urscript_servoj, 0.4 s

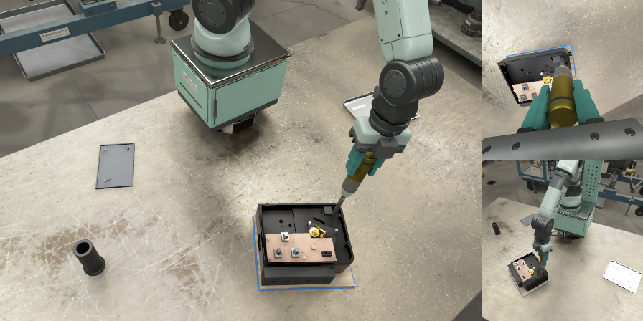R joints -28 33 -28 107 16 43 24, 471 7 241, 4 -7 -100, 52 85 -4, 33. Camera 662 -489 829, -46 40 -80, 57 82 8
servoj([-0.4820, 0.5835, -0.4880, 1.8595, 0.2793, 0.7421, 0.4169])
rq_move(165)

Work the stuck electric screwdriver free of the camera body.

servoj([-0.4901, 0.6070, -0.4893, 1.8485, 0.2723, 0.7504, 0.4306])
rq_move(255)
